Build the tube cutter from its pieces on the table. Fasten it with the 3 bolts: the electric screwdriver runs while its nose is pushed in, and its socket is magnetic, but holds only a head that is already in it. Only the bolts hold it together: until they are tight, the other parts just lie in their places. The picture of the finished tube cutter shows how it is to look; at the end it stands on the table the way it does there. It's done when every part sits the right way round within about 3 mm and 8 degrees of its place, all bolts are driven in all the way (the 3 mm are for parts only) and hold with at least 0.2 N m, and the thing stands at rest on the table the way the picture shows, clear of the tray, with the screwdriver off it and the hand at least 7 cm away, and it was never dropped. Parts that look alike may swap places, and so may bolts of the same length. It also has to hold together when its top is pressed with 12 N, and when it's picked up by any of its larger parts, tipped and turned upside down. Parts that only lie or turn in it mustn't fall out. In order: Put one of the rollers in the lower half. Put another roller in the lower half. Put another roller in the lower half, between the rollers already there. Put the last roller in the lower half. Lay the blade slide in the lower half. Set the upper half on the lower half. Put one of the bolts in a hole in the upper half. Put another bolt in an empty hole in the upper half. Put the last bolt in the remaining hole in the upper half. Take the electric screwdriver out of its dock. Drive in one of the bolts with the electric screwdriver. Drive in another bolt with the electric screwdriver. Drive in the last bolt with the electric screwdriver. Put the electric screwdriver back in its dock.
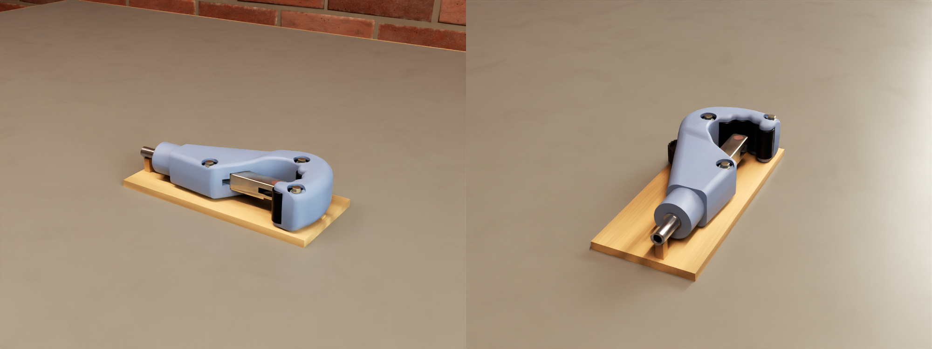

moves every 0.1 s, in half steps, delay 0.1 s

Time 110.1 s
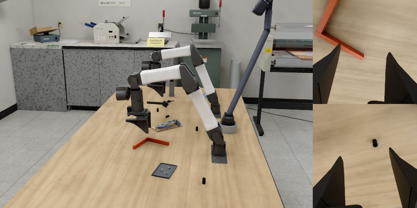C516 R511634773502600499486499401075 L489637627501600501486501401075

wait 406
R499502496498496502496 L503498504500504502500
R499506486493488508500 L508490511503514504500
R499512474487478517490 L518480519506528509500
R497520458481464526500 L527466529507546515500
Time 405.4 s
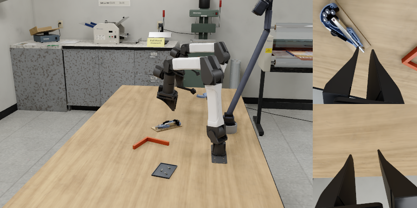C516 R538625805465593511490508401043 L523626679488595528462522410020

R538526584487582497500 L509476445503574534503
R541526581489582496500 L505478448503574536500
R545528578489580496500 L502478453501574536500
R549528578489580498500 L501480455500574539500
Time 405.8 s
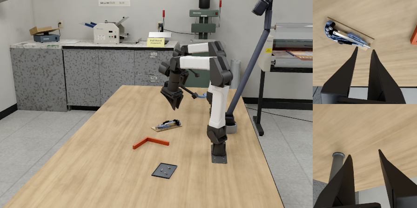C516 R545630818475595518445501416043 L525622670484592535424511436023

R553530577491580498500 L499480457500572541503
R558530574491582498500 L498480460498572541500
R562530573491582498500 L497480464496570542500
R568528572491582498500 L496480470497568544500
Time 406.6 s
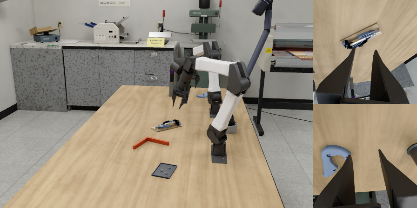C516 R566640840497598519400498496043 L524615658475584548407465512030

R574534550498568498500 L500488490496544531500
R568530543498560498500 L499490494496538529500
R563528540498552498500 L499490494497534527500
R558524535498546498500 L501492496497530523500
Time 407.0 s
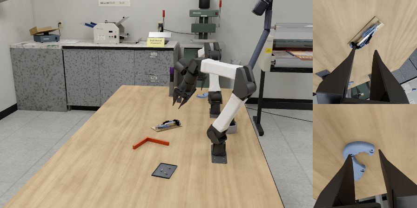C516 R578645847504599516406499533043 L524613656472581552421450536030

R555524529498544498500 L501492496496526521500
R548520527500540498500 L502494498497520517500
R544520524500534498500 L502496500499516513500
R537516521500528498500
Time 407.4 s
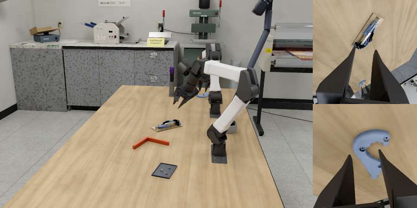C516 R586649851508599513416500555043 L525611655470579553433443548030

R530514516500520498500
L498502500
R512504510502506498500
R508502509502504498500
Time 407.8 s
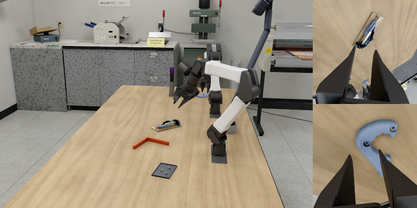C516 R590651852510599511422501563043 L525611655470579554435442550030

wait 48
R505506505
R504514499498502498500
R505524495
R505534495497502496500
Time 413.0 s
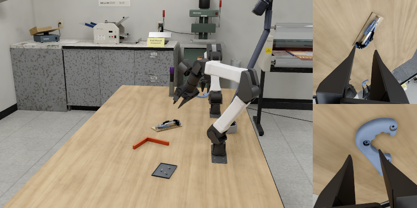C516 R590651853510599512422501563043 L525611655470579554435442550030

R503540495
R502542498
R500538500
R500534500499500496500
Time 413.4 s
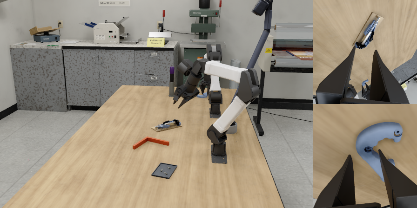C516 R590656853511599512423501563043 L525611655470579554435442550030

R502528500
R500524498
R500520498
R499516496
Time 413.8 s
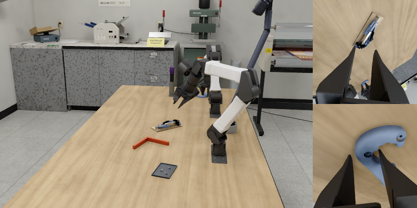C516 R590659853512598512423501563043 L525611655470579554435442550030

hold
hold
R499510496498500498460
R499510496498500498460
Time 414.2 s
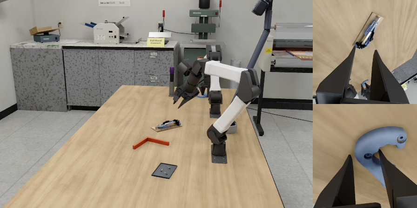C516 R590659853512598512423501563043 L525611655470579554435442550030

R499510496498500498460
R499510496498500498490
R499510496498500498490
R499510496498500498490
hold
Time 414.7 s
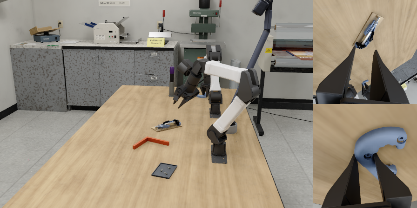C516 R590659853512598513423501563027 L525611655470579554435442550030

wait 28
R500500500500500498500
R500476508504502499500
R499454515508502498500
R495436513510498498500
R487430515512494500500
R474432512513488501500
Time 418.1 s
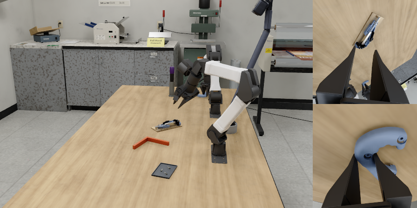C516 R590657852512599511423503563027 L525611655470579554435442550030

R462444504511484502500
R451460490507478503500
R441470480505474503500
R429472472505468503500
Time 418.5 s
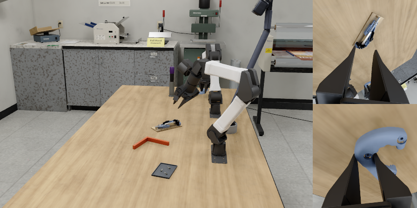C516 R585651851511599512418502557027 L525611655470579554435442550030

R417470462505462503500
R406468450505456503500
R400466441505450503500
R397466429503446504500
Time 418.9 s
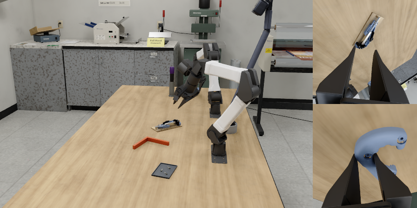C516 R572648845508599514408501539027 L525611655470579554435442550030

R400466421503442504500
R406468411503442504500
R411472406503440504500
R412472402503438504500
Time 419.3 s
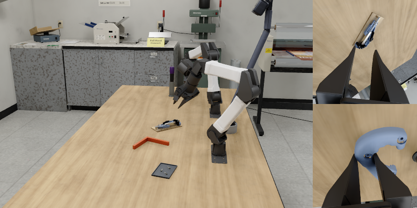C516 R556645832502599515400501508027 L525611655470579554435442550030

R412474402503436504500
R412472402503434505500
R412474402503432505500
R415476397504432507500
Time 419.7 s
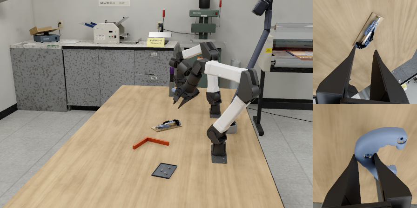C516 R541642816496599515404501471027 L525611655470579554435442550030

R418476392504432507500
R427474386504432507500
R434474381502432508500
R443474375502432508500
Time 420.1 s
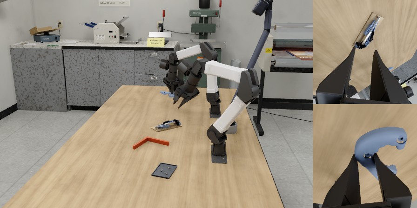C516 R528641798491599512423501437027 L525611655470579554435442550030

R449476374502432508500
R459480372499432506500
R465486370499432506500
R466490368499434506500
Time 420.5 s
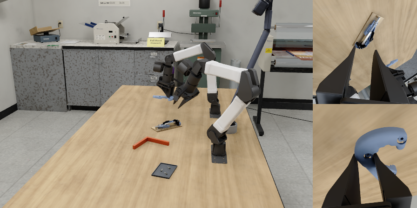C516 R521641777487599507454500411027 L525611655470579554435442550030

R464494367499434506500
R462496365497436507500
R464500365497438507500
R473502363497438507500
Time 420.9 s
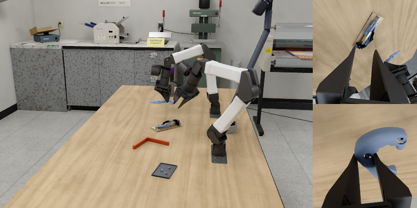C516 R516641755485599501491500400027 L525611655470579554435442550030

R481506361497440507500
R491510361497442505500
R499510367495446505500
R503506379495450505500
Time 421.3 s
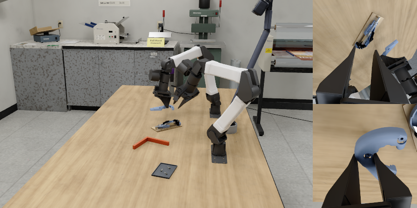C516 R515643733485599496525500403027 L525611655470579554435442550030

R508502392495456505500
R509502408495462505500
R511506426495470505500
R512514449496478503500
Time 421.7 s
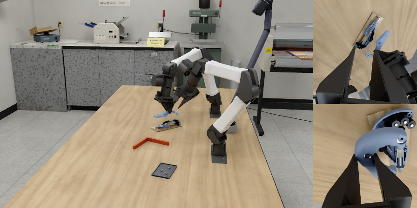C516 R518645716487599492549500413027 L525611655470579554435442550030

R509518465498486500500
R506520478
R503520487
R500518492
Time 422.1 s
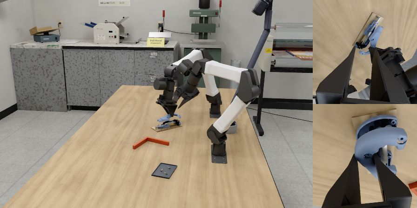C516 R520648710487599491557500418027 L525611655470579554435442550030

hold
R498506492
hold
hold
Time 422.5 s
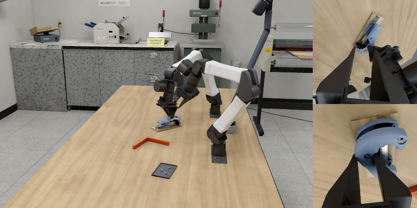C516 R520650710488599491557500418027 L525611655470579554435442550030

hold
R498502492
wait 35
R496500493496498503500
R495498495497498507500
R493498495498498509500
